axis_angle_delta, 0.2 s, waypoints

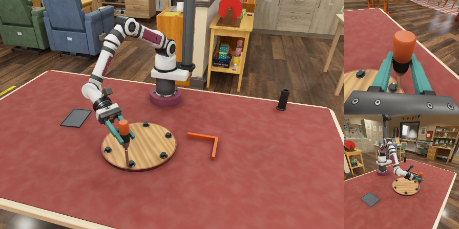R 559 28 156, 51 77 -38, 83 -56 0, 34. Camera 1225 368 724, -81 -22 -54, -27 96 1

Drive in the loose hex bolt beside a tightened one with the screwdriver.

position: 0.4 -0.1 0.8; rotation: 0.23 0.75 0.62 0.1; gripper: 2.5
